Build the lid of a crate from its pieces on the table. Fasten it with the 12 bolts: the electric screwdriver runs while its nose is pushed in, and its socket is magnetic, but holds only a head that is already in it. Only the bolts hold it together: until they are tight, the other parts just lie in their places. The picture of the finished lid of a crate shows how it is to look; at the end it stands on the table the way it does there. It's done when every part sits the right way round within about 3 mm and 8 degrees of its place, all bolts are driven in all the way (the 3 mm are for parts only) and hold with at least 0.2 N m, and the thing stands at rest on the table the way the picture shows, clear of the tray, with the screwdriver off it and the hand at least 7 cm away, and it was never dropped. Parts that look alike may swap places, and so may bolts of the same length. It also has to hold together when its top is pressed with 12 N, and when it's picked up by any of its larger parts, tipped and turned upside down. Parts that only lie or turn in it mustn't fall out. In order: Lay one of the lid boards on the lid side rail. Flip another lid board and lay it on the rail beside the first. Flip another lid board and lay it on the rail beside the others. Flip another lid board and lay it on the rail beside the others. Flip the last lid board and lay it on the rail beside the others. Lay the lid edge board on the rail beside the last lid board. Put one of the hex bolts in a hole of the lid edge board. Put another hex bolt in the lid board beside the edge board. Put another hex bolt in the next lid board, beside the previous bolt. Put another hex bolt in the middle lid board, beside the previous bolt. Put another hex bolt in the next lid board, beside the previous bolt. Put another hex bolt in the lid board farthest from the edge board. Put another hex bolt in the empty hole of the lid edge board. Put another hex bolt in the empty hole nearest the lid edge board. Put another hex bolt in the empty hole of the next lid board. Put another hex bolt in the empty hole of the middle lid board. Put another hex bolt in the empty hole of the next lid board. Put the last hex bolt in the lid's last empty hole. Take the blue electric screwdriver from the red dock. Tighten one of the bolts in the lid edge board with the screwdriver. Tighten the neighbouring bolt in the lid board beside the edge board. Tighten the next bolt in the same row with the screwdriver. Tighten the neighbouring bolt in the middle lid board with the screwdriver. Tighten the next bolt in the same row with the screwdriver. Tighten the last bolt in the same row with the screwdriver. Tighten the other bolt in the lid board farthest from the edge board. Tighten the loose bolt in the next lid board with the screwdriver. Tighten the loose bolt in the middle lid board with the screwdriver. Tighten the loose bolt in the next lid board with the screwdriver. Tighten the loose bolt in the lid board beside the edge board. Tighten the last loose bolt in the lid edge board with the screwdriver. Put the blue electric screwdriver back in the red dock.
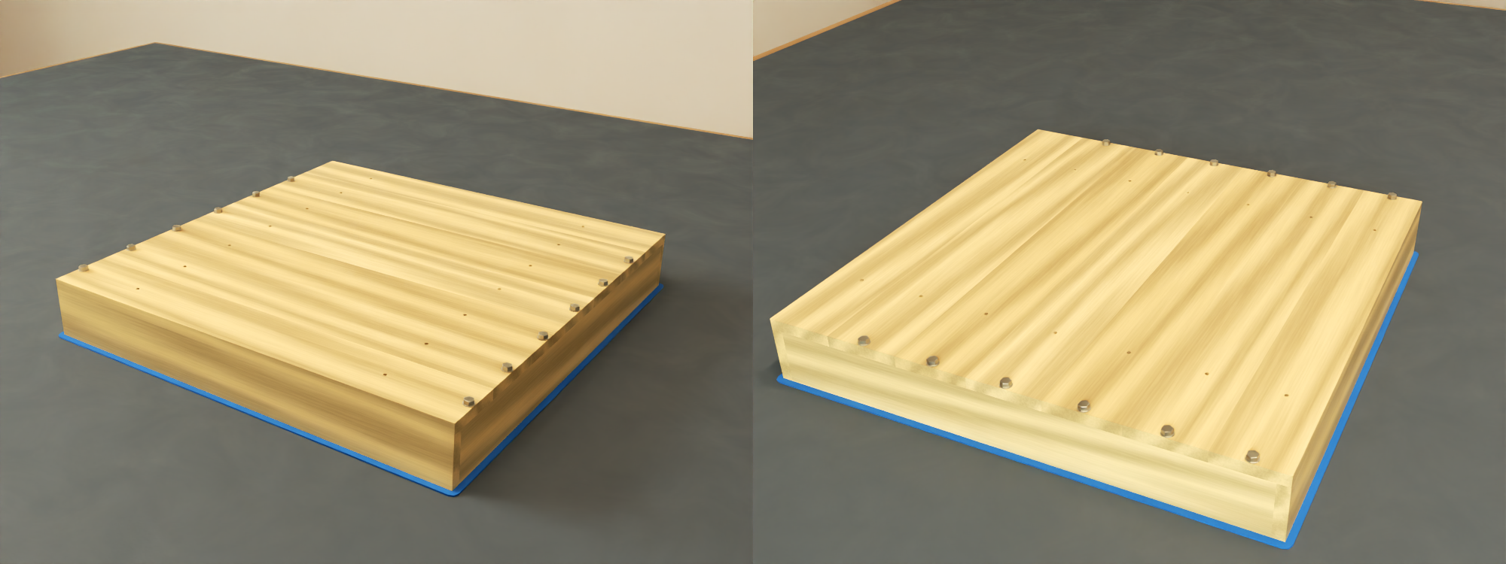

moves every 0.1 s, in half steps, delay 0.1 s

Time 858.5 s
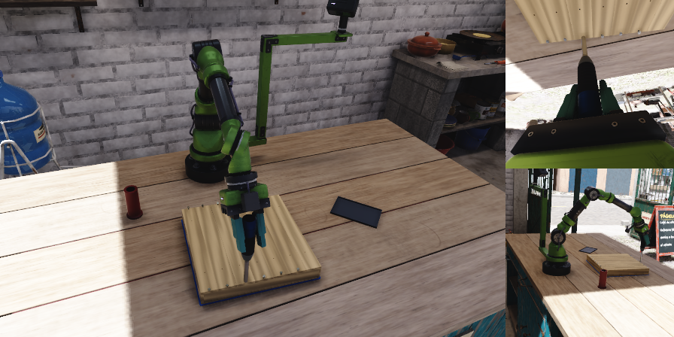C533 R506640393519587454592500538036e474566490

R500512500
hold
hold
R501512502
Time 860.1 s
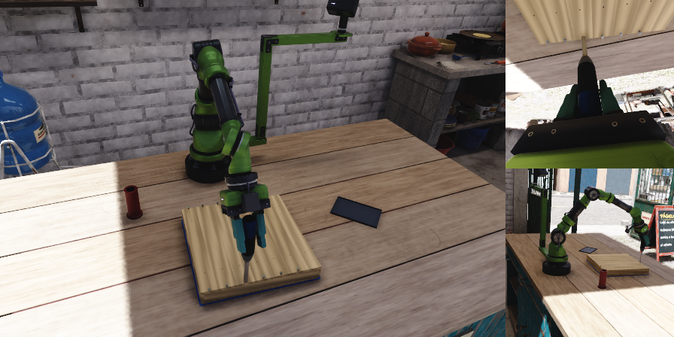C533 R506641393518587454593501538036e474566490

hold
hold
hold
hold
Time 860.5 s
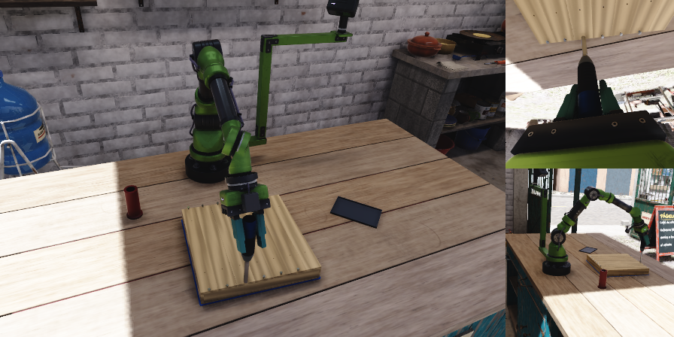C533 R506641393518587454592501538036e474566490

hold
hold
hold
hold
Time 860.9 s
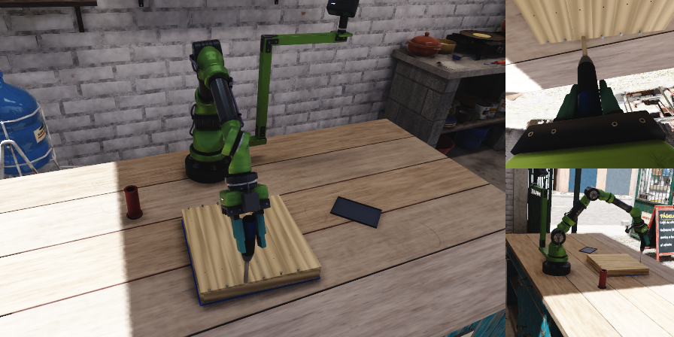C533 R506641393519587454592501538036e474566490

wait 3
R500508500
R500502500
R501496502
R501488502
